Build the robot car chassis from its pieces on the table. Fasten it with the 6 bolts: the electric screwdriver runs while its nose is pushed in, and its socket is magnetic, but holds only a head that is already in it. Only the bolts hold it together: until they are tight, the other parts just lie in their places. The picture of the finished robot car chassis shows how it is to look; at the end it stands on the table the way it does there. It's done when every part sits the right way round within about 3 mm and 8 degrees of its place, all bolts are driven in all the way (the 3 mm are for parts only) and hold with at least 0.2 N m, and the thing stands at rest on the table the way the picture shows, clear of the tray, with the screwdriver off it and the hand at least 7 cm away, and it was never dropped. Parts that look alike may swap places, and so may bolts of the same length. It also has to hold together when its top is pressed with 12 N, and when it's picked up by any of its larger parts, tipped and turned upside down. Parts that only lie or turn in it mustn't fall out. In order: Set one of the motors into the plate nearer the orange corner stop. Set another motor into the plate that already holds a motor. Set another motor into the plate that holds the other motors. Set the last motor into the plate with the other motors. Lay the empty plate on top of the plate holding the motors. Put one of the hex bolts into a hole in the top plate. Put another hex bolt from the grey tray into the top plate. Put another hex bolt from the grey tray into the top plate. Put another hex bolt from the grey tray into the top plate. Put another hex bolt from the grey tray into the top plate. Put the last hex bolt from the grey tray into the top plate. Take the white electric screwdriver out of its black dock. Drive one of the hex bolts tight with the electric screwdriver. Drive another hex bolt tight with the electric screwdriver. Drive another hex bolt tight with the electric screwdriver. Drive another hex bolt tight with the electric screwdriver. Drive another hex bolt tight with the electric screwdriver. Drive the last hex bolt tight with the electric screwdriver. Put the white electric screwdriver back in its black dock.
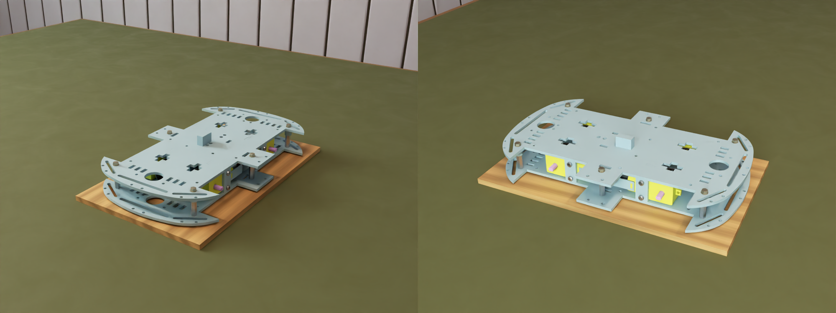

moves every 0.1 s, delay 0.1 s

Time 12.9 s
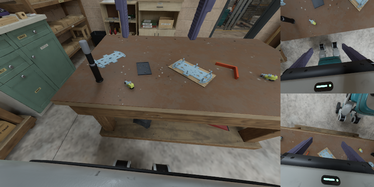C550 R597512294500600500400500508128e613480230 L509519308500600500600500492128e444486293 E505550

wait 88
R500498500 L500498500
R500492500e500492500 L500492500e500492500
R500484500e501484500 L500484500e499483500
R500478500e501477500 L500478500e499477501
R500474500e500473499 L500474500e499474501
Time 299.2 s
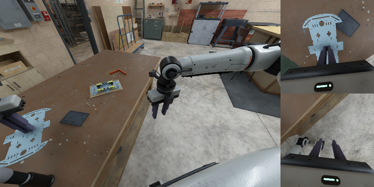C543 R523604322501600500592499539044e596523311 L376602303500600500585500553007e371553229 E482543

L548488511e504489519
L548490504e503489514
L548492496e502488509
L547496488
L544500480e500498501
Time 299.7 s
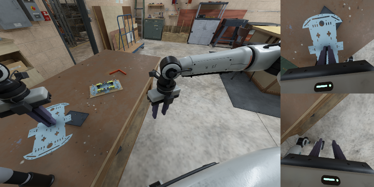C543 R523604322500600500592500539044e596523311 L405596304499600500585500553007e373548239 E482543

L541503475e498494498
L538504472
L532504474
L524505481
L514503489
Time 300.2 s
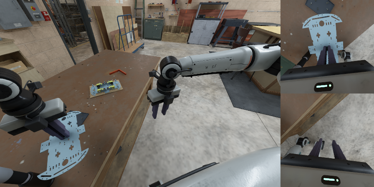C543 R523604322500600500592499539044e596523311 L424598291500600500585500553007e373547239 E482543

L506501495
hold
hold
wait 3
B500500499
R502500500 L501500502 B500500492
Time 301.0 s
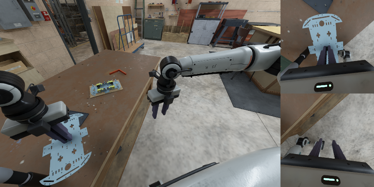C543 R523604322500600500592499539044e596523311 L425599290500600500585500553007e373548239 E482543

R507500499500502500500 L505500506500502500500 B500500481
R514500497500504500500 L510500510500504500500 B500500469
R518500496500505500500 L513499512500504501500e508497516 B500500458
R518500496500505500500 L513499512500504501500 B500500449
R516501496500504500500 L513500511500505500500 B500500441
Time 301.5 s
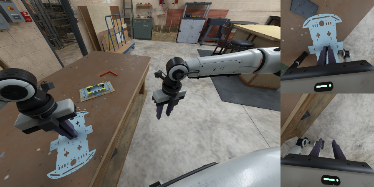C543 R531605321500600500595499533044e603524307 L430600295500600499588501548007e377549246 E482543

R515501496500504500500 L512500510501504500500 B500500434
R513499496500503500500 L510499509501503500500 B500500428
R510499497500502500500 L508499507500503500500 B500500425
R507500498500502500500 L506499504500502500500 B500500425
R504500499 L503500502 B500500426
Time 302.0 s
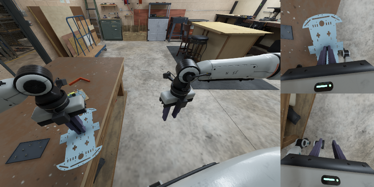C543 R537605319500600500596500527044e609526302 L436600299500600499591500542007e380549252 E482543

R501500499 L500500500 B500500428
R498500500 L498500498 B500500433
R495500501500499499500 L496500496500499500500 B500500439
R491500502500497499500 L493500495500498500500 B500500447
R489500503500497500500 L491499493500497500500 B500500456
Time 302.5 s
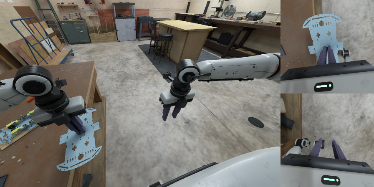C543 R535605320501600500596499529044e607526304 L434600298500600500590501543007e379549250 E482543

R486500504500497500500 L490499491500496499500 B500500466
R484500504500496500500 L488500489500496500500 B500500478
R482500504500495500500 L486500488500495500500 B500500490
R482500504500495500500 L486500487500495500500
R485500503500496500500 L489500489500496500500
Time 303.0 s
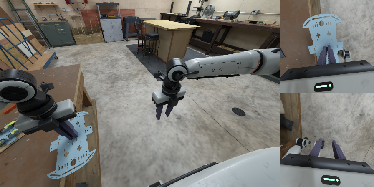C543 R526605322501600500593499537044e599525310 L427600292500600500586500551007e374549242 E482543

R490500502500497500500 L494500493
L497500497500499500500
R499500500
L500499500
R499500500 L500499499
hold
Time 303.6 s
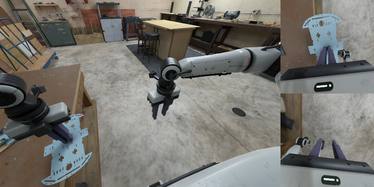C543 R523605322501600500592499539044e596524312 L425600290500600500585500553007e373548239 E482543

hold
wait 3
B501500500
B505500500
B511500501
R499500501 L499500500 B518500502
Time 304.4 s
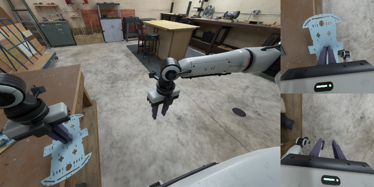C543 R523605323501600500592499539044e596524311 L425600290500600500585500553007e373549238 E482543

B524500502
B529500502
B534500502
R499501500 B540500503
L499500500 B545500503
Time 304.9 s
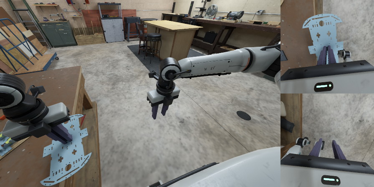C543 R523605323501600500592499539044e596524312 L425600290500600500585500553007e373548239 E482543

R499501501500499500500 B549500503
R499500501 L499500500500499500500 B554500504
L499500499 B558501505
B561501505
R499500500 B563500504
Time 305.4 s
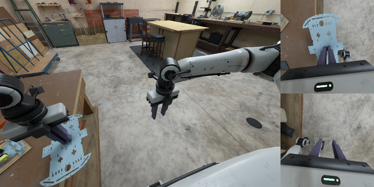C543 R523605323501600501592499540044e596524312 L425600289500600500585500553007e373548238 E482543

R500500500 L501500500 B566500504
B568500505
B570500506
R499500500 B571500505
B572501505
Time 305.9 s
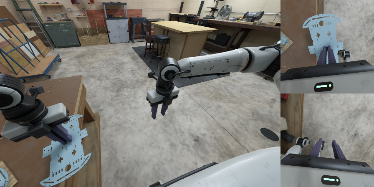C543 R522605323501600501592499540044e596524312 L425600289500600500585500553007e373548238 E482543

B571501505
L499500500 B570500505
B570500505
R501500500 B568500505
B566500505
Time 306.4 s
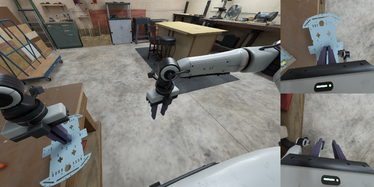C543 R522605322501600500592499540044e596524312 L425600289500600500585500553007e373548237 E482543

B563500505
B560501504
B556501504
R500500499 B552500504
R501500499 L501499500 B548500504
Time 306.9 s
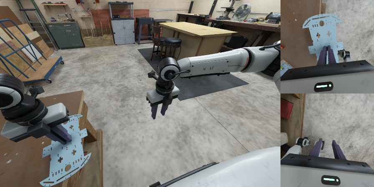C543 R523605322501600500592499540044e596524312 L425600289500600500585500553007e373548238 E482543

B544500503
B539500502
B533500502
R501499499 L501499500 B527500502
B521500502
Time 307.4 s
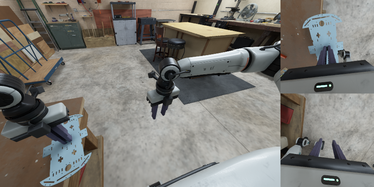C543 R523605322501600500592499540044e596524312 L425600289500600500585500553007e373548238 E482543

R501500500 B515500501
R501500500500501500500 L500500500500501500500 B510500501
hold
R500500499500500500500 B500500504
R497500500500499500500 L499499497500499500500 B499500511
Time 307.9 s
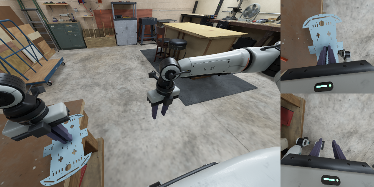C543 R523605322501600500592499539044e596524312 L425600290500600500585500553007e373548238 E482543

R492500501500498500500 L495499494500498500500 B500500519
R488500502500497500500 L492500492500497500500 B501500527
R487500501500496500500 L491500491500496500500 B501500535
R487500501500496500500 L491500490500496500500 B500500542
R488500501500497500500 L492500490500497500500 B500500548
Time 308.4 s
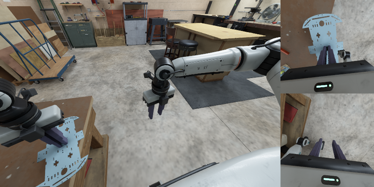C543 R517605323501600500590499544044e590524315 L421600285500600500582500558007e371548232 E482543

R489499501500497500500 L493500491500497500500 B500500554
R489499502501497500500 L493500492500497500500 B500500560
R490500501501498500500 L493500492500498500500 B500500566
R490500500500498500500 L494499492500498500500 B500500570
R492500501500498500500 L495499493499498500500 B500500573
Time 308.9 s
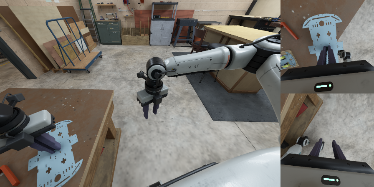C543 R511605324501600500587499549044e585524317 L417600281500600500579500562007e369547226 E482543

R494500500500498500500 L496500494499498500500 B500500576
R494500500500498501500 L497500495500498500500 B500500579
R495500500 L497500496 B500500580
R497500500 L498500497500499500500 B500500581
R498500500 B500500581
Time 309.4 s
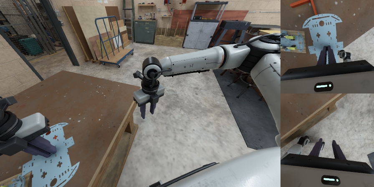C543 R508605324500600500586500551044e582524318 L416600278500600500577500564007e368546222 E482543

B500500580
R501500500 B500500578
R503500500 L501499501 B500500575
R504500500 L502499503500501500500 B500500572
R504500500500501500500 L503500504 B500500568
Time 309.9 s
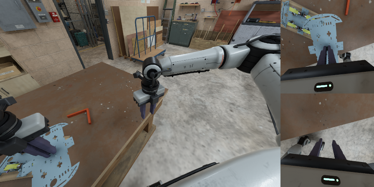C543 R509605324500600500586500551044e583524318 L416600279500600500577500564007e368547223 E482543

R505500500 L504500505500502501500 B500500564
R507500500501502500500 L504500505 B500500559
R509500500501503500500 L505499506500502500500 B500500553
R509500499500502500500 L506499507500503500500 B500500546
R510500499500502500500 L506500508500503500500 B500500540
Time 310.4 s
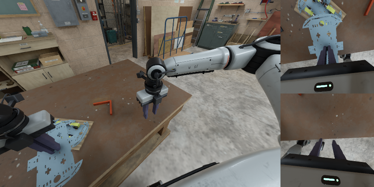C543 R513605324501600501588499548044e586524317 L419600282500600500580500560007e369547228 E482543

R511500499500503500500 L507500509500503500500 B500500533
R512500498500503500500 L507499509500503500500 B500500525
R513500499500503500500 L508499510500503500500 B500500517
R513500499500504500500 L509500510500503500500 B500500509
R513500498500504500500e512497494 L509500510500503500500
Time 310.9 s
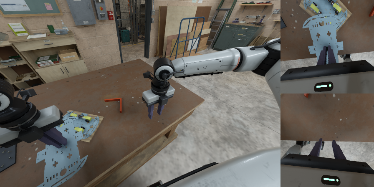C543 R519605323501600501590499543044e592525314 L422600287500600500583500556007e371548234 E482543

R511500498500503500500 L508500508500503500500
R507500499 L505500505500502500500
R504500499499501500500 L503500503
hold
R501500500
